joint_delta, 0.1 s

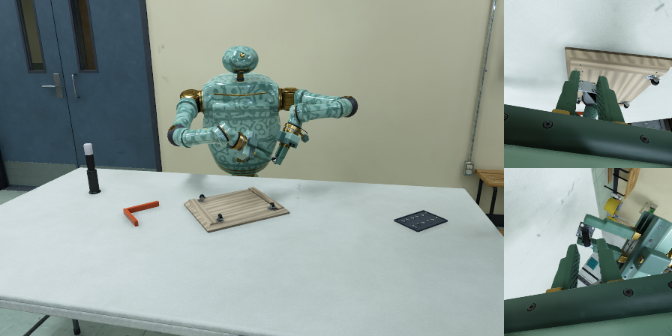R joints 83 10 -62 68 -92 83 147, 559 102 159, -26 83 -50, -70 20 69, 24. L joints 102 52 -87 112 -109 72 148, 539 141 132, 22 -45 -87, 94 33 7, 23. Torso joints 201. Base. Camera 2025 8 578, -95 2 -30, 3 100 -2

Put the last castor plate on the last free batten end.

R496478492485495490504500 L500500500500500501500477 B500500500
